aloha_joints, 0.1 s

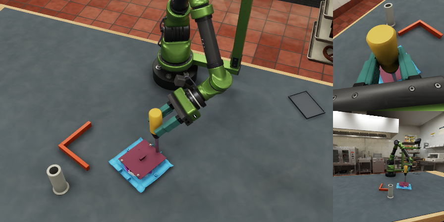R joints -26 19 17 128 -103 84 -61, 375 74 159, 62 -63 -46, -71 -71 1, 37. Camera 990 333 993, -61 -23 -76, -35 94 0
[-0.457, 0.334, 0.298, 2.234, -1.806, 1.466, -1.067, 0.40]

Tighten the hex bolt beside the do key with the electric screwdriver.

[-0.453, 0.344, 0.297, 2.241, -1.818, 1.452, -1.031, 0.29]
